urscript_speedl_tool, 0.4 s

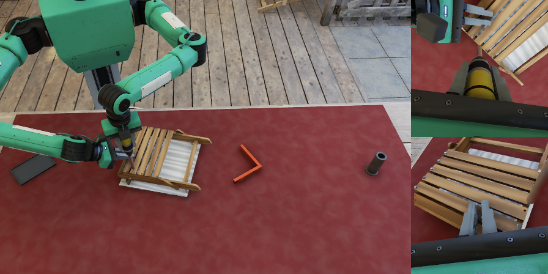R -276 1036 766, 76 56 32, 38 0 -92, 8. L -252 891 700, 0 100 0, 92 0 39, 34. Base. Camera 1136, 1 77 64, 100 -1 0

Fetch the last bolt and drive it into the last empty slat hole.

speedl(in_tool([-0.011, 0.001, 0.011, 0.01, -0.03, 0.00]), a=5) # right
rq_move(234) # right
speedl(in_tool([0.000, 0.000, 0.003, 0.00, 0.00, 0.00]), a=5) # left
rq_move(254) # left
set_base([0.000, 0.000, 0.000])
